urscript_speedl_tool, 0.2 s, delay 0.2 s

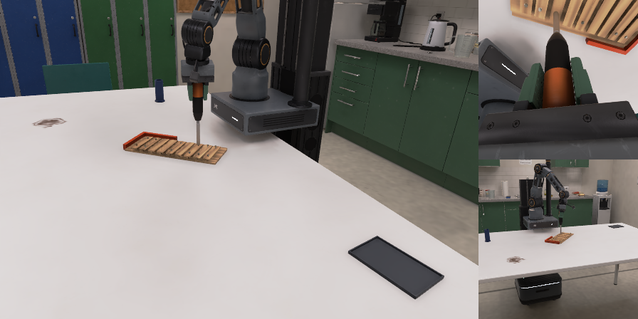R -121 282 1109, -3 99 14, -98 0 -21, 33. Base. Camera 469, 1 41 91, 100 -3 0

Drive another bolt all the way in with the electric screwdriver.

speedl(in_tool([0.000, 0.000, 0.000, 0.00, 0.00, 0.00]), a=5)
rq_move(255)
set_base([0.000, 0.000, 0.00])
